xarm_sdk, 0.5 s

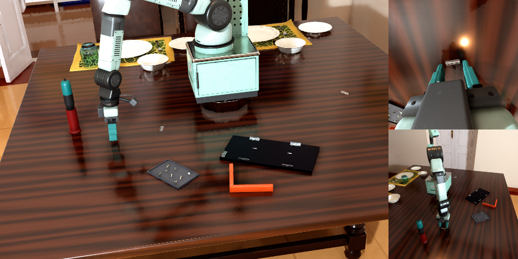R 198 -454 23, 0 -6 -100, -100 -4 0, 46. Camera 1885 -324 947, -87 9 -49, 14 99 -6
arm.set_servo_cartesian([198.1, -454.3, 23.4, 179.9, -3.6, -87.7])
arm.set_gripper_position(417)

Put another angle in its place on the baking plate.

arm.set_servo_cartesian([197.9, -454.0, 13.7, 179.9, -3.6, -87.7])
